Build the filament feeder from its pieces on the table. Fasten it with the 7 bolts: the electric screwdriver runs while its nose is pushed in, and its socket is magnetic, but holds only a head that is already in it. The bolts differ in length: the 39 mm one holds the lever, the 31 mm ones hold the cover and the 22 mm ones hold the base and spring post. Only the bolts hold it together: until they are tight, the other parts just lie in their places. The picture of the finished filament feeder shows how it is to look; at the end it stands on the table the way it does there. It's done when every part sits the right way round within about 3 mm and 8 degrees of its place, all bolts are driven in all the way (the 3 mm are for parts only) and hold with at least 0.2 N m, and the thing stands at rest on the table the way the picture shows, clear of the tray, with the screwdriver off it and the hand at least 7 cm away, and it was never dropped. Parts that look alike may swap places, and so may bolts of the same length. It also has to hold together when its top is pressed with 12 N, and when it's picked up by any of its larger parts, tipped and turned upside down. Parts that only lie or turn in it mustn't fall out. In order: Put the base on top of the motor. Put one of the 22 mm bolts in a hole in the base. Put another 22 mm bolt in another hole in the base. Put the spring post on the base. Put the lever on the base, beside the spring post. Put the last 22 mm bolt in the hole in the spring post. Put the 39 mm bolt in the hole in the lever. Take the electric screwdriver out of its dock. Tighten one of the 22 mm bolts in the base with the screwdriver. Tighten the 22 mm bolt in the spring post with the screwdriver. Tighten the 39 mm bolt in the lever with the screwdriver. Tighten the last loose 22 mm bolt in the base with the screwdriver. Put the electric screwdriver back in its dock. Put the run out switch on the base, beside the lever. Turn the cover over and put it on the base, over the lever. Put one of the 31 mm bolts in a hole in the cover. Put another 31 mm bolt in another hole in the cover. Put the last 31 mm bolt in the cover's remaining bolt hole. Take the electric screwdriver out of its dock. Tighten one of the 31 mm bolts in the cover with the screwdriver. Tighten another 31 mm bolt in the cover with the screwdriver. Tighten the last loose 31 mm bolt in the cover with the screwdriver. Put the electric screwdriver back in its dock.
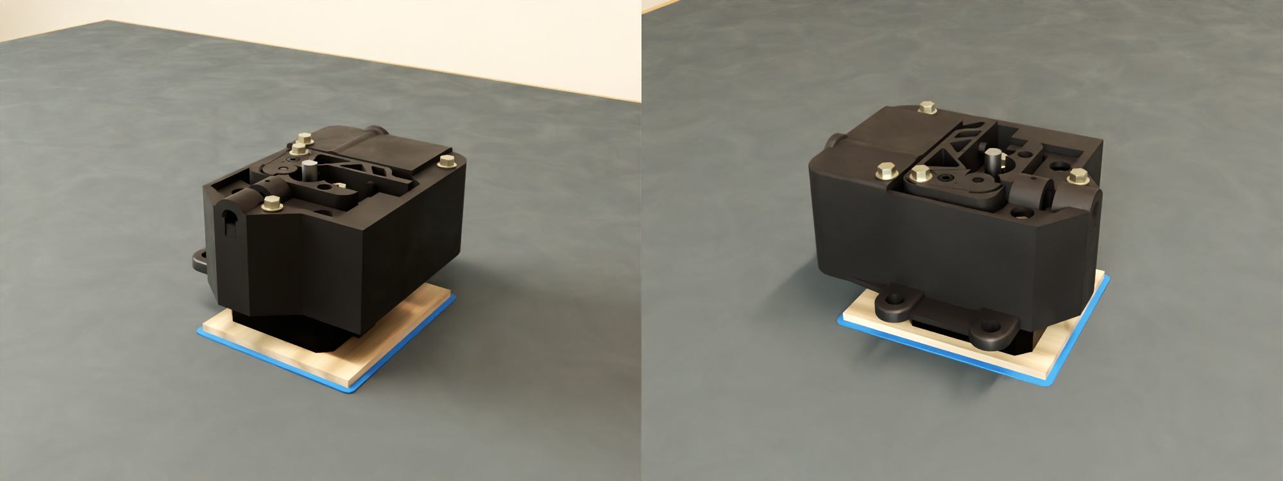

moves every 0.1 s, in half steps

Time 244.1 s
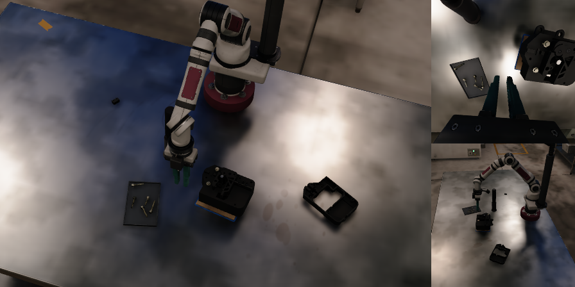C553 R495871495504600492594494466016

R408546503489494509500
R420546502491494511500
R432544502491496509500
R452534502495498507500
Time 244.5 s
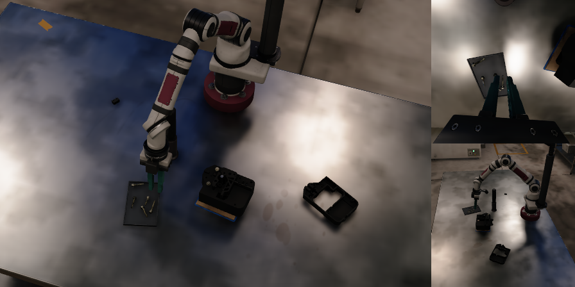C553 R478880495499599485596496471016

R472524501497498504500
R486512502499498504500
hold
hold
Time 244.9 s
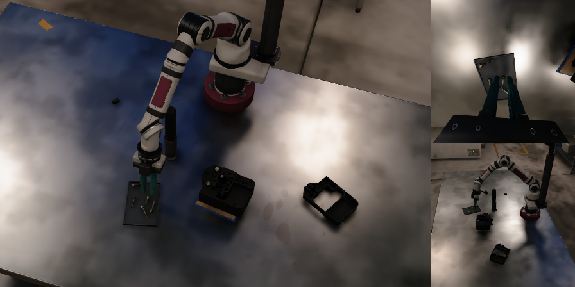C553 R474883495497599483596498472016

hold
hold
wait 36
R500502500
hold
